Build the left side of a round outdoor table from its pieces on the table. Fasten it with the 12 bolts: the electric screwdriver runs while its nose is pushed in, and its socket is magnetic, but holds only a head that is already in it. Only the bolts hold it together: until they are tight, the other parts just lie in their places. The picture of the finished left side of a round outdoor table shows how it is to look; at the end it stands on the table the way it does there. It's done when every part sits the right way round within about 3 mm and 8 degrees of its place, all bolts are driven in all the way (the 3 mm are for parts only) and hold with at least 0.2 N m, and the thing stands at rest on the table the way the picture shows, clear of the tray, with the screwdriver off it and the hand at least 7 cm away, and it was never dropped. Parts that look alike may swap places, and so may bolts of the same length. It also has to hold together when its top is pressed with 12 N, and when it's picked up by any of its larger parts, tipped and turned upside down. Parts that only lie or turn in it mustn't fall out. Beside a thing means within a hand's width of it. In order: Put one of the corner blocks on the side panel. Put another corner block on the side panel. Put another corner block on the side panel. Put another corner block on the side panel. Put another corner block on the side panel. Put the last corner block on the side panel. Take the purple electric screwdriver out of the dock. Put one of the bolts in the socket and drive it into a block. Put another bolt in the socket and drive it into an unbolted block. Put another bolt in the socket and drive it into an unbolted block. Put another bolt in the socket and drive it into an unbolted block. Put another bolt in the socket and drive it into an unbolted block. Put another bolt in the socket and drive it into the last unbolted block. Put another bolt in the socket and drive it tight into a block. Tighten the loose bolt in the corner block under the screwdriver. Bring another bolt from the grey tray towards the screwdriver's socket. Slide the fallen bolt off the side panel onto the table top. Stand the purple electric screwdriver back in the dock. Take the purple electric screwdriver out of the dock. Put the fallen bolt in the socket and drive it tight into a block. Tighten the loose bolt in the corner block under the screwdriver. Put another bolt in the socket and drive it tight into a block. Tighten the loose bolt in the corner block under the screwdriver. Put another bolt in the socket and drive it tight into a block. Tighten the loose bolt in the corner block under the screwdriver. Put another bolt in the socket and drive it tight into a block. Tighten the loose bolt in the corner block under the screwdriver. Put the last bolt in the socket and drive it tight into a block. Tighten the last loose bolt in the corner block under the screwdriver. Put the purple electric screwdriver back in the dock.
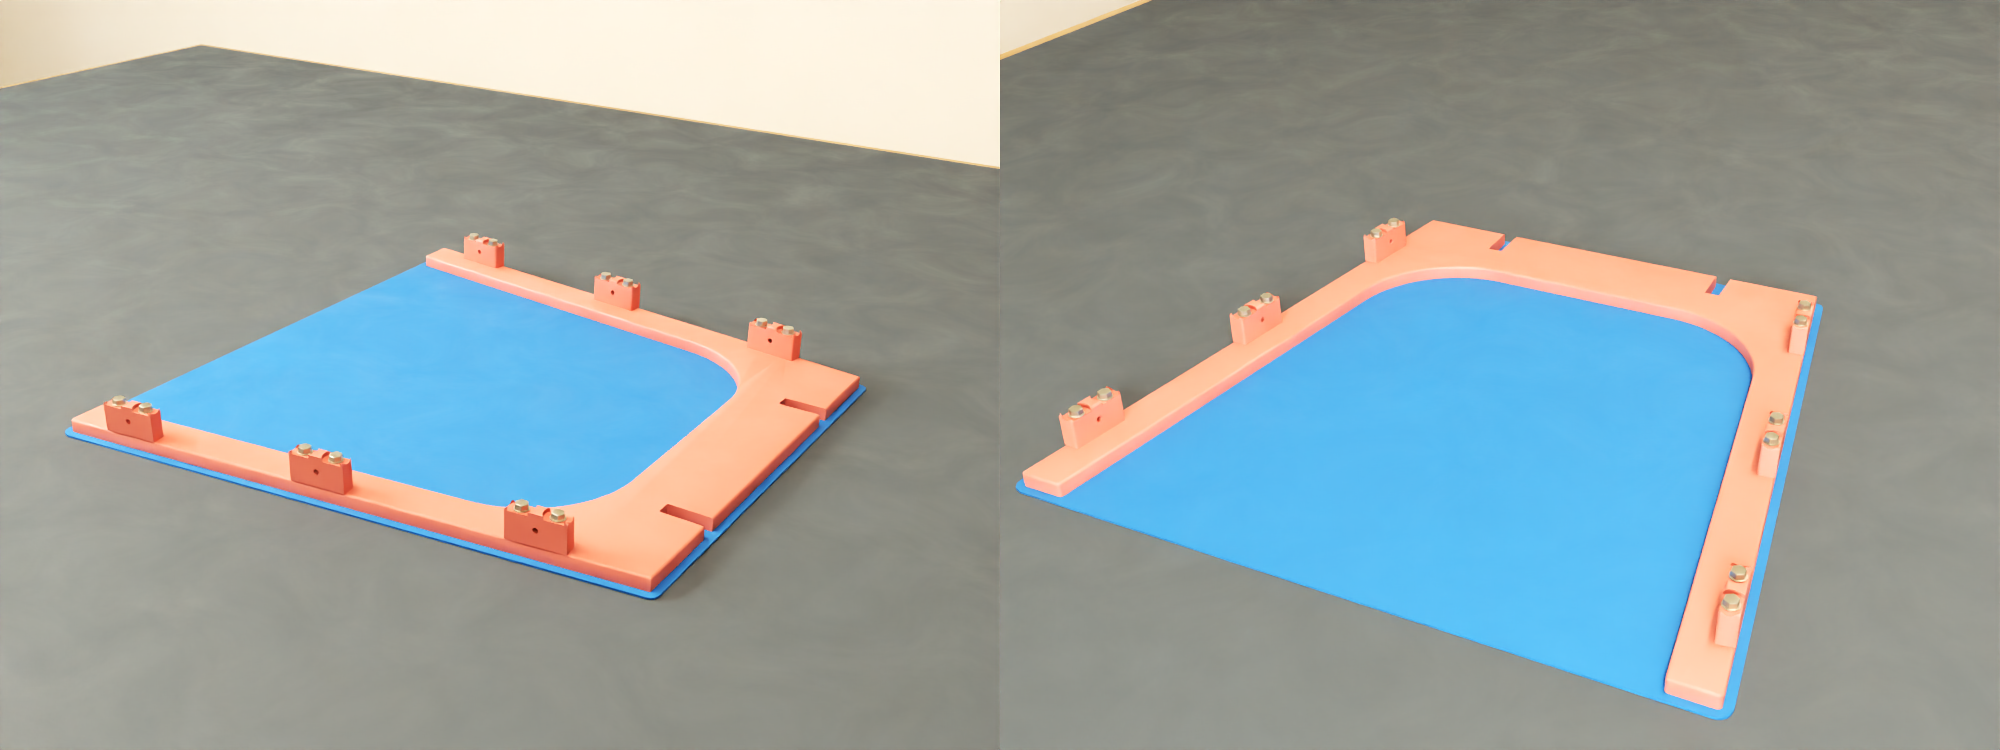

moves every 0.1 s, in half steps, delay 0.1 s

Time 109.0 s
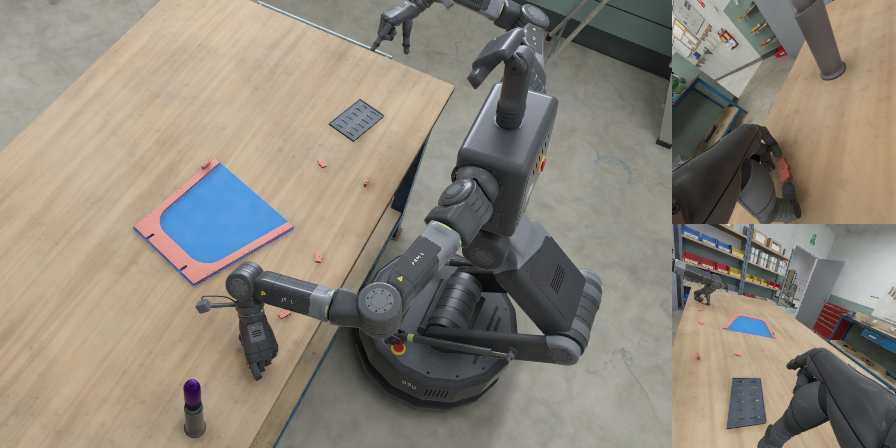C553 R583859671487589456410471467071t515488623i515604624m506543574r490541566l479539559e684845694 L500908445500600500463500593023t517480606i517427607m506456574r490460566l479461560e566847451

Lt500495499i500504499m500500498r500499498l500499498
L500500500t500494498i501506498m500500497r500500497l501500497
Lm500500497r500500497l501500497
Lt501495499i501504499m500500497r500500497l501500497
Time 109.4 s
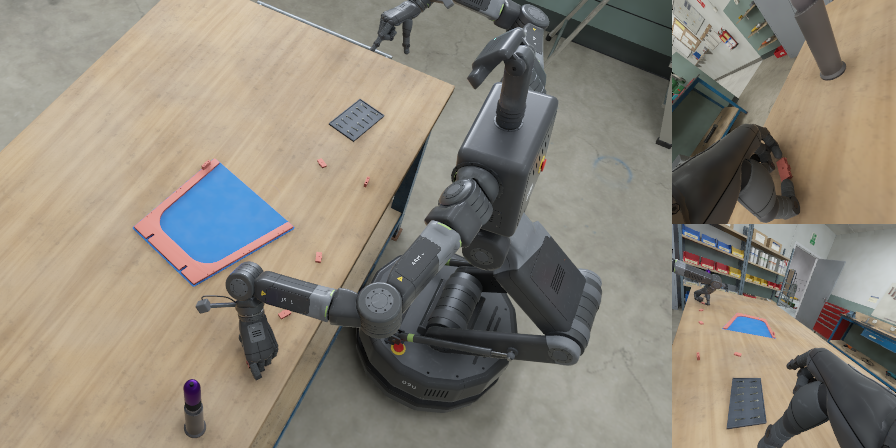C553 R583859671487589456410471467071t515488623i515604624m506543574r490541566l479539559e684845694 L500908445500600500463500593018t517476606i517429607m506456573r490460565l479461559e566847451

Lm500500497r500500497
Li501503499m500500497r500500497l500500498
Lt500496499i500505499m500500497r500500497l500500498
Lt500495499m500500497l500500498
